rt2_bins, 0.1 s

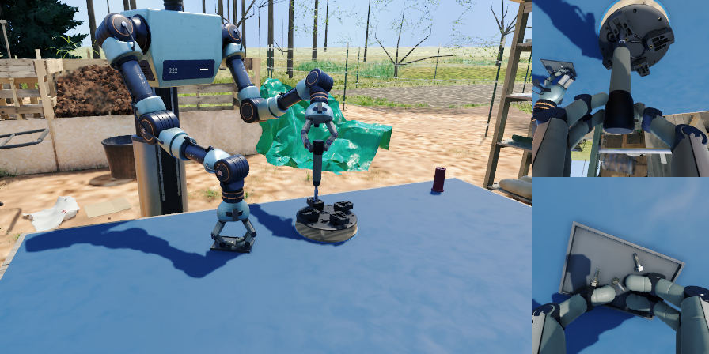R 550 -213 762, 0 0 -100, 59 81 0, 11, tips 0 -14 130, 12 14 130, -12 13 131. L 622 96 1012, 35 -49 -80, 82 58 0, 27, tips 0 22 144, 12 -22 146, -12 -22 146. Base. Camera 1229 -867 1289, -62 72 -32, 76 65 0

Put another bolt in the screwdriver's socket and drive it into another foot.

0 128 128 128 128 128 128 233 128 128 128 128 128 128 128 128 128 128 128 128 128 128 128 231 128 128 128 128 128 128 128 128 128 128 128 128
